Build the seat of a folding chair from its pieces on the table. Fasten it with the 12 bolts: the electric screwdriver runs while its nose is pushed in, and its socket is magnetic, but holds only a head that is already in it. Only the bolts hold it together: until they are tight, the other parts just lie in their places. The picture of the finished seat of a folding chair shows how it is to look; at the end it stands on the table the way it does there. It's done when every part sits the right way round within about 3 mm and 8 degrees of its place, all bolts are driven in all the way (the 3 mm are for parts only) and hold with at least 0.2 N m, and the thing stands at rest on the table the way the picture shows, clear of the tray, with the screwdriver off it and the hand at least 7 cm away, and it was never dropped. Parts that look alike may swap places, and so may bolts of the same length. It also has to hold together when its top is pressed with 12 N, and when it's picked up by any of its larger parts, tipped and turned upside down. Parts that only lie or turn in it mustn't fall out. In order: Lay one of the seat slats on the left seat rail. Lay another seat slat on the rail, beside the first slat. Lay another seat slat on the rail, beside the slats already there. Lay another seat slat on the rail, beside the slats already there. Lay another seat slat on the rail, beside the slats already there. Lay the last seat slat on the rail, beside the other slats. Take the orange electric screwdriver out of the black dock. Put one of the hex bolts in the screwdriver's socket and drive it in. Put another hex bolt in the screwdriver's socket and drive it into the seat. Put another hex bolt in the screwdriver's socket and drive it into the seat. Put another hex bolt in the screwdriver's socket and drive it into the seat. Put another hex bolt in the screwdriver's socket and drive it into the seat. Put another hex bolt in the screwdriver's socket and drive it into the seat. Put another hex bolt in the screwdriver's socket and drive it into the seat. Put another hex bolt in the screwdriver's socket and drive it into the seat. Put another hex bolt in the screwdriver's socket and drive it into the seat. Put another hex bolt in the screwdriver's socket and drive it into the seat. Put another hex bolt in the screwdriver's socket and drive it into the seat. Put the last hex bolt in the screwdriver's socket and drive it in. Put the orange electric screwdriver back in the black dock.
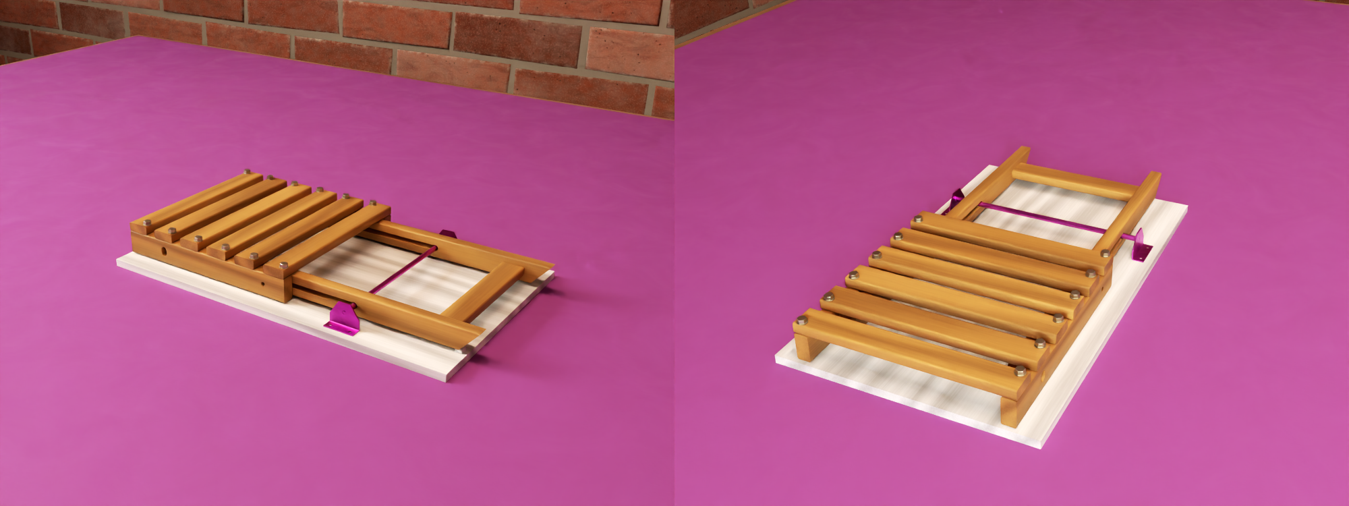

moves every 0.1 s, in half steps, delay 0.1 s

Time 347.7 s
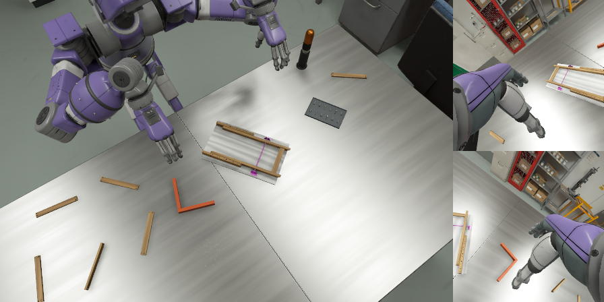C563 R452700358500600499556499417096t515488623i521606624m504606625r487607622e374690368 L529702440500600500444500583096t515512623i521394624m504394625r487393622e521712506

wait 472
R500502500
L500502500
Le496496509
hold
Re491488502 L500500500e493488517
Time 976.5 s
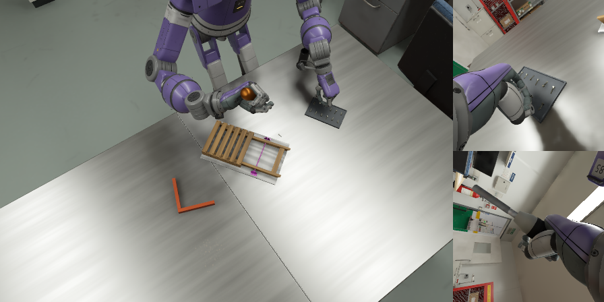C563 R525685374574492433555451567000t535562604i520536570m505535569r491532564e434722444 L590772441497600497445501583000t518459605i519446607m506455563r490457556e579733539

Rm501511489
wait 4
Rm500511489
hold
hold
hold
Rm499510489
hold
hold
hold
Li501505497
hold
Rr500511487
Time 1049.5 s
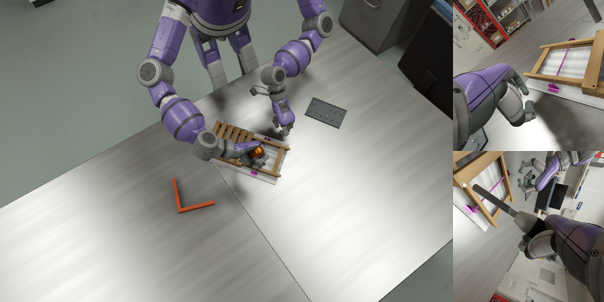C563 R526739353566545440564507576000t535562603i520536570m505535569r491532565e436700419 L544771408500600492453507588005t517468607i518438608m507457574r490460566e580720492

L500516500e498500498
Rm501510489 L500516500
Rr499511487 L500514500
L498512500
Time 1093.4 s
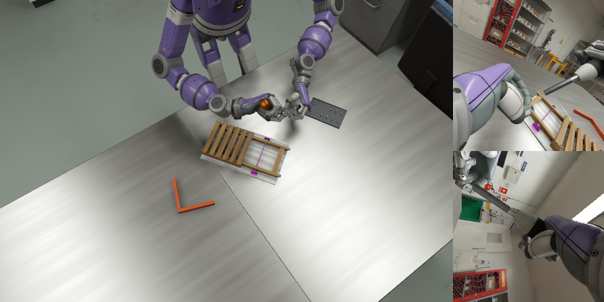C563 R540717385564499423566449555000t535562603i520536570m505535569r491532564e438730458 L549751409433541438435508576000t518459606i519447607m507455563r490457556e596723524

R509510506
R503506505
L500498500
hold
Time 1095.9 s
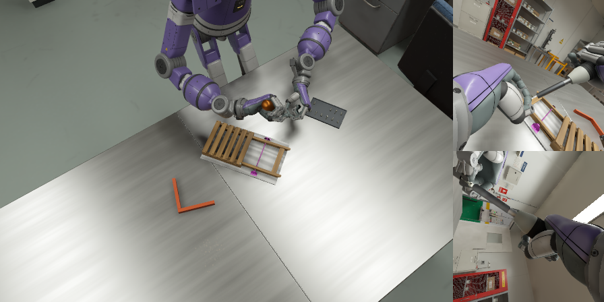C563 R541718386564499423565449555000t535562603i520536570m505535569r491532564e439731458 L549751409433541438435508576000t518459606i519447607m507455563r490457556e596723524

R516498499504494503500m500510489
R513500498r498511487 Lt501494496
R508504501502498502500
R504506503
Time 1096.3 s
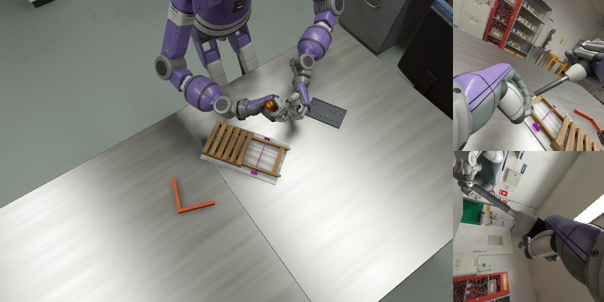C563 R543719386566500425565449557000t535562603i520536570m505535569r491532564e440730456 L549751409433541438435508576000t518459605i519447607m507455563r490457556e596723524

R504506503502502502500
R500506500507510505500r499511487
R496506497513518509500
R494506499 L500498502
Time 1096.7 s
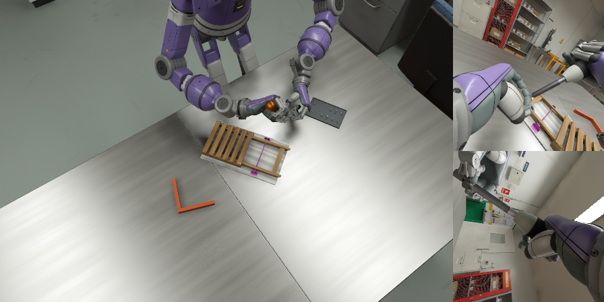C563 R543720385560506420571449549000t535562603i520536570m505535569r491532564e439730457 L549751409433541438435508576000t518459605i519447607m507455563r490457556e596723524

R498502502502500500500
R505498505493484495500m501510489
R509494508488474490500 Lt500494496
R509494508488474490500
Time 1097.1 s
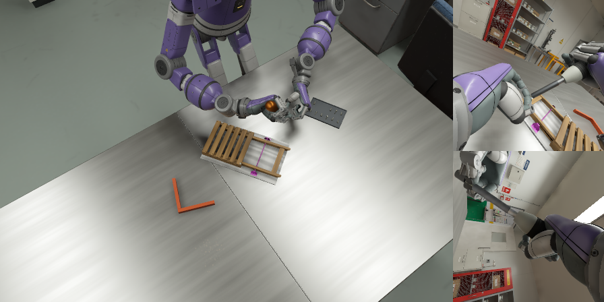C563 R544720386567500426564449558000t535562603i520536570m506535569r491532564e441731456 L549751409433542438435508576000t518459606i519447607m507455563r490457556e596723524

R509494508491482492500 Li501503499
R506498503498496500500
R500502498507510505500
R493506493514522511500m500510489
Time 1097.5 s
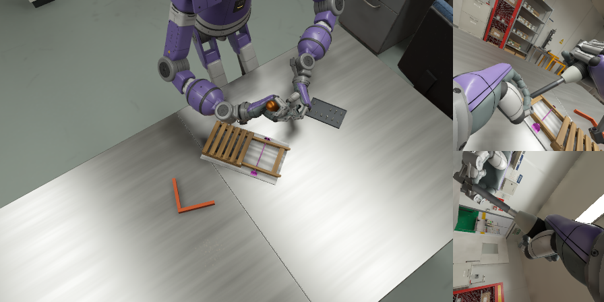C563 R545719387571497429560450562000t535562603i520536570m506535569r491532564e442731455 L549751409433541438435508576000t517459606i520447607m507455563r490457556e596723524

R489508492516528511500r500511487
R491508496513522509500i502510487 Lt502494496
hold
R502498502498494498500
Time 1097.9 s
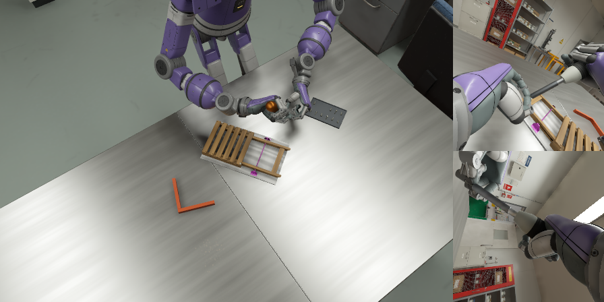C563 R543721385560507420571449549000t535562603i520536570m506535569r491531563e439730457 L549751409433541438435508576000t518459606i520447607m507455563r490457556e596723524

R505494505491484492500
R505496505493486495500m499510489r499512489
hold
hold
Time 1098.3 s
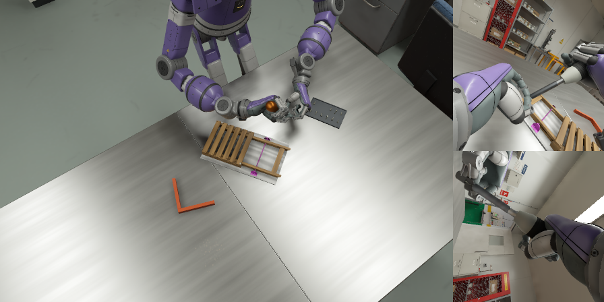C563 R544720386567501425565449557000t535562603i520536570m505535569r491531563e441731456 L549751409433541438435508576000t518459606i520447607m507455563r490457556e596723524

R500498500
Re487490485
hold
Rr498512490
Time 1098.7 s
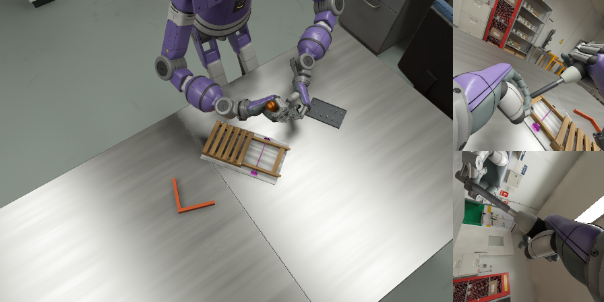C563 R544720386567501425565449557000t535562603i520536570m505535569r491531563e439730455 L549751409433541438435508576000t518459606i520447607m507455563r490457556e596723524

Rm500510489
Ri501510487
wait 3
Li500503499
Rr499512490
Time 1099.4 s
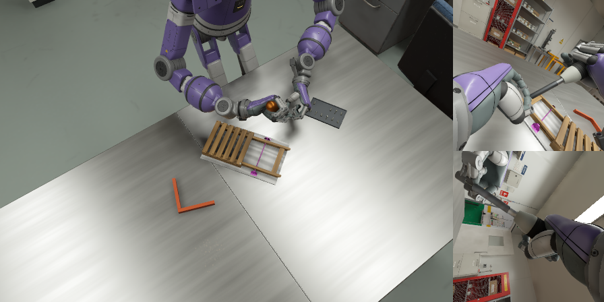C563 R544720386566501425565449557000t535562603i520536570m505536569r491531564e440730455 L549751409433541438435508576000t518459606i520447607m507455563r490457556e596723524

hold
hold
Rm500510488
hold
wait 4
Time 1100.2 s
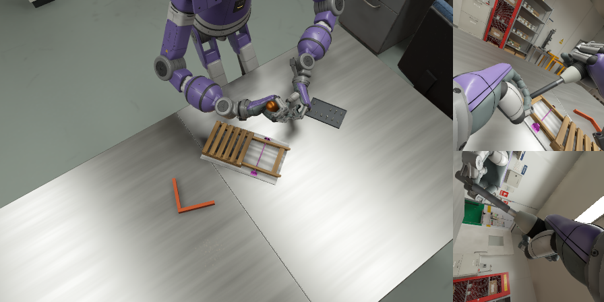C563 R544720386566501425565449557000t535562603i520536570m505536569r491532564e440730455 L549751409433541438435508576000t518459606i519447607m507455563r490457556e596723524

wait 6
Lt502493495
hold
hold
Rr500512490
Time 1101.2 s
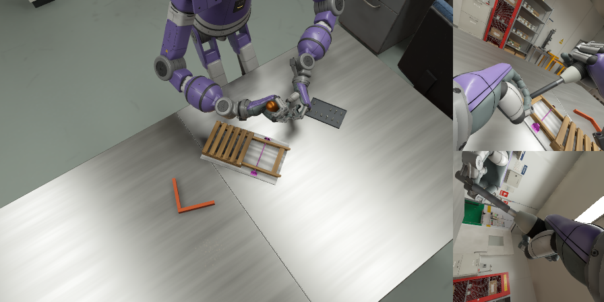C563 R544720386566501425565449557000t535562603i520536570m505536569r491532564e440730455 L549751409433541438435508576000t518459606i519447607m507455563r490457556e596723524

hold
hold
hold
Rr499512490
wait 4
Rr498512489
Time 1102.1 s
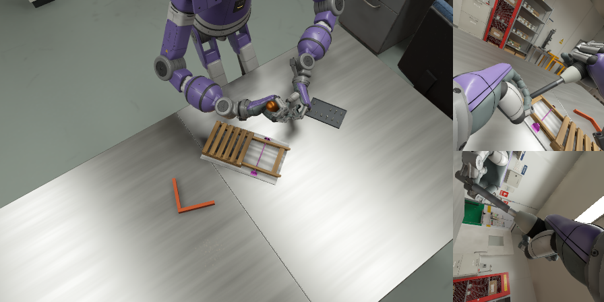C563 R544720386566501425565449557000t535562603i520536570m506535569r491532565e440730455 L549751409433541438435508576000t518459606i519447607m507455563r490457556e596723524

Rm501510487
hold
Rr499511488
Rm500510488
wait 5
Rr499511488
Rm499510488
hold
hold
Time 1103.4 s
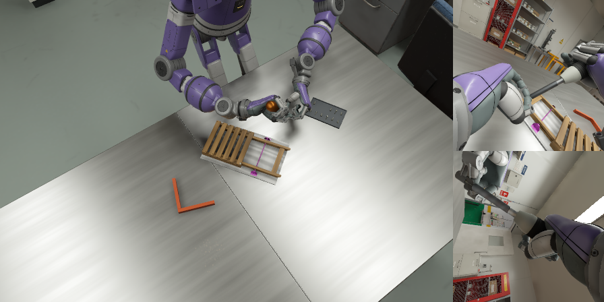C563 R544720386566501425565449557000t535562603i520536570m505535569r491532565e440730455 L549751409433541438435508576000t518459606i519447607m507455563r490457556e596723524

hold
Rr499511487
hold
hold
Rm500510488
Rr499512489
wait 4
Rr499512490
hold
Rm500510489
hold
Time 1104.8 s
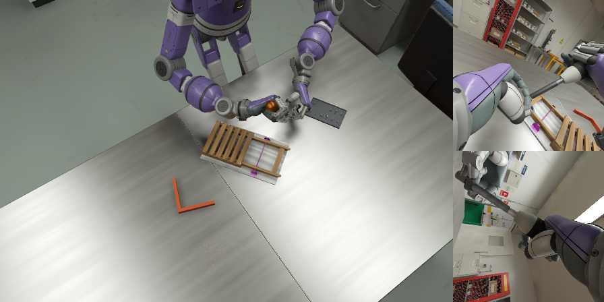C563 R544720386566501425565449557000t535562603i520536570m505536569r491531564e440730455 L549751409433541438435508576000t518459606i519447607m507455563r490457556e596723524

hold
hold
Rr499512490
hold
hold
hold
hold
hold
hold
Rm500510488
hold
Ri502509486
hold
Rr498512490
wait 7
Rr499512490
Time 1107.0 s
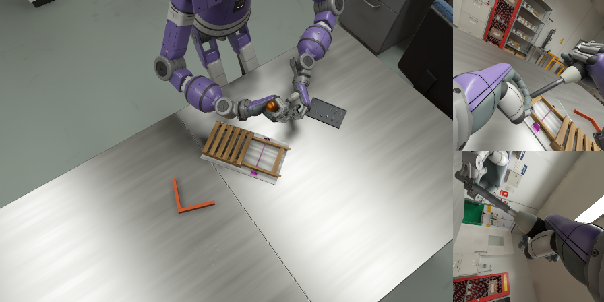C563 R544720386566501425565449557000t535562603i520536570m505536569r491532564e440730455 L549751409433541438435508576000t518459606i519447607m507455563r490457556e596723524

hold
hold
Ri501510487
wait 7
L500502500t501497498i500501500
Lt499500500i500501500
L500500500t500501500i500499500
L502500502t500502500i500498500
R498496500 L505496507t500501500i500499500
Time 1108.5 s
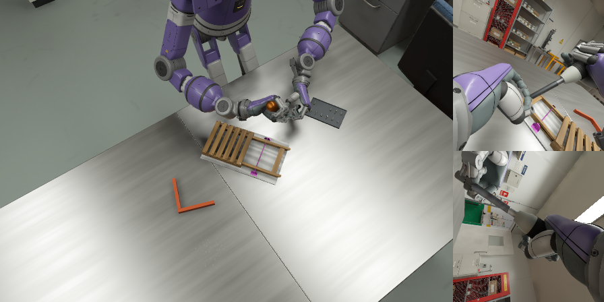C563 R544720386566501425565449557000t535562603i520536570m505536569r491532564e440730455 L549751409433541438435508576000t518460606i519446607m507455563r490457556e596723524

R496492497 L510492512t500501500i500499500
R489488496502498502500 L513490517505500495500t500504500i499495500m500500501r500500501e532474504
R481486494499496506500r499512490 L514492523510500488500t500505500m500501505r500502505
R471488494496494511500m500509487 L512496525521502477500m500500506r500501505
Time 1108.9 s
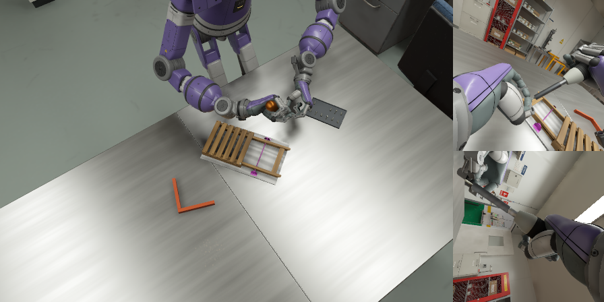C563 R543719386567501426564450558000t535562603i520536570m505536569r491532564e437728453 L551749412434544439435508576000t518463606i519443607m507456564r490457556e601718525

R460494494493492517500 L505502525531504467500m500500506r500501505
R450504497489490524500 L501508527538504458500m499500506r500501505
R441516499489486528500 L494514529544504451500m499500502r500501504
R441524501489486528500 L492520529544504449500m500500502r500501503e512456427
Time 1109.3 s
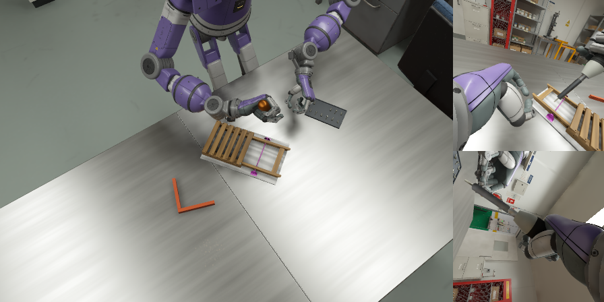C563 R534719385571506430567463564000t535562603i520536570m506535569r491532564e424718448 L553751418448571452438507578002t518466606i518440607m506456572r490459564e609707517

R447530500489488526500 L490522529547506446500m500500502
R463536501492490521500 L493526525547506448500
R475540503495494515500 L492526523546504452500
R485536501496496509500m500510488 L494524521538504458500e467490425
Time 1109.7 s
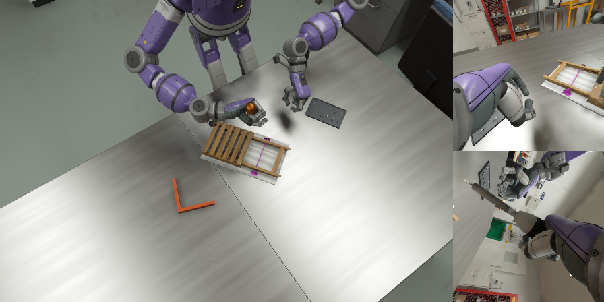C563 R525726386575513435566479572000t535562603i520536570m506535569r491532564e418711446 L553757425477595480443504582002t518466606i518440607m506456574r490460566e607703501

R494530501 L494518519531502467500
R500522500 L496512511521502477500
R502512500 L497506504510502488500
R500506498 L500504502505500495500
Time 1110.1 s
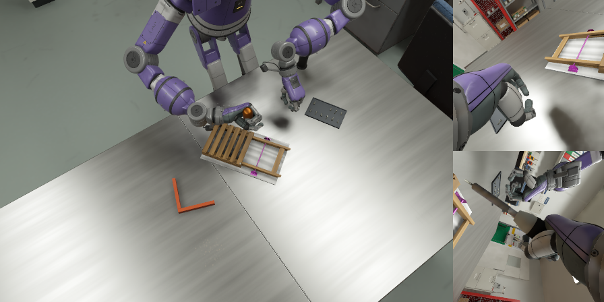C563 R523732386576514436566482573000t535562603i520536570m506535569r491532564e419713447 L553761429498600499445500583002t518466606i518440607m506456574r490460566e602702493

hold
R500500500
hold
hold
